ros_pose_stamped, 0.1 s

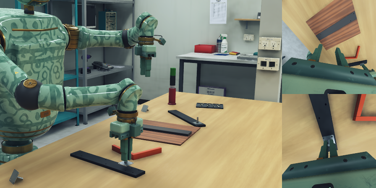R 587 -127 51, -1 0 -100, 20 98 0, 7. L 438 312 254, -1 -1 -100, 74 -67 0, 44. Base. Camera 1165 -1198 502, -43 88 -20, 89 45 2
right_pose: {position: {x: 0.5866, y: -0.1274, z: 0.0505}, orientation: {x: -0.102, y: -0.995, z: 0.002, w: 0.006}}
right_gripper: {position: 0.0067}
left_pose: {position: {x: 0.4375, y: 0.3125, z: 0.2543}, orientation: {x: 0.913, y: 0.407, z: -0.005, w: 0.001}}
left_gripper: {position: 0.0437}
base: {forward: 0.0000, left: 0.0000, turn_left: 0.000}

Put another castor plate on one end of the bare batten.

right_pose: {position: {x: 0.6057, y: -0.1312, z: 0.0479}, orientation: {x: -0.102, y: -0.995, z: 0.001, w: 0.001}}
right_gripper: {position: 0.0003}
left_pose: {position: {x: 0.4375, y: 0.3125, z: 0.2543}, orientation: {x: 0.913, y: 0.407, z: -0.003, w: 0.002}}
base: {forward: 0.0000, left: -0.0001, turn_left: 0.000}
